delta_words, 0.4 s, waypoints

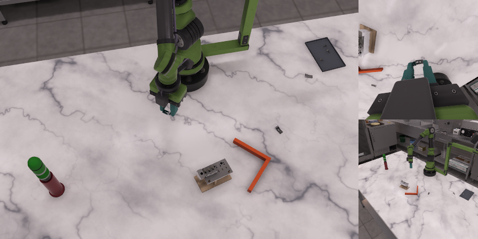R -32 947 593, 0 100 1, -88 -1 48, 27. Camera 1096, 0 86 50, 100 0 0

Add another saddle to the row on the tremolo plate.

R right 104 down 36 near 98 cw 23 close 27
